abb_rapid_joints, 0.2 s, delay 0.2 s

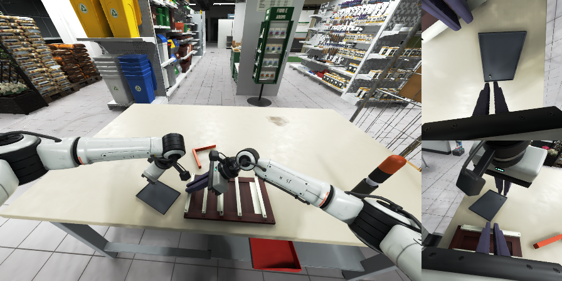R joints 56 21 -71 87 -93 53 -40, 467 108 38, 0 75 -66, 100 0 0, 9. L joints 83 33 -99 99 -120 104 -42, 496 266 47, 18 53 -83, -95 32 0, 11. Torso joints 296. Base. Head 4 38. Camera 156 6 518, 79 5 -61, 7 -100 0
T_ROB_R: MoveAbsJ [56.5,21.0,-70.6,86.7,-92.7,53.1,-40.1], vmax, fine, tool0;
T_ROB_R: g_MoveTo 8.9;
T_ROB_L: MoveAbsJ [83.1,33.0,-98.9,99.1,-120.2,104.0,-42.1], vmax, fine, tool0;
T_ROB_L: g_MoveTo 11.0;
Set_torso [295.8];
Set_base [0.0,0.0,0.0];
Set_head [4.0,37.9];

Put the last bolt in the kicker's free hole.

T_ROB_R: MoveAbsJ [56.5,20.9,-70.7,86.6,-92.7,53.2,-40.0], vmax, fine, tool0;
T_ROB_R: g_MoveTo 9.4;
T_ROB_L: MoveAbsJ [83.7,32.5,-101.5,98.3,-119.7,102.0,-41.4], vmax, fine, tool0;
Set_base [0.0,-0.1,0.0];
